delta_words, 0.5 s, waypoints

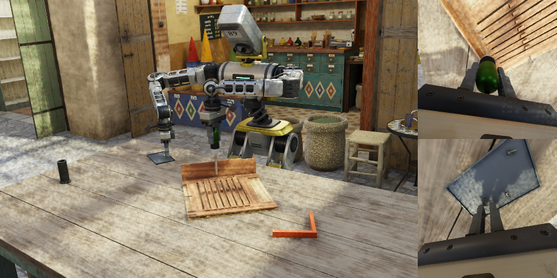R -240 651 1837, 0 100 0, -10 0 99, 11. L -8 489 1520, -1 100 -1, -60 -1 -80, 36. Base. Camera 677, -2 30 95, 100 6 0

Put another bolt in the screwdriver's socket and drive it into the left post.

R left 2 down 12 near 1 tipaway 0 open 3 L up 1 close 10 B500500500
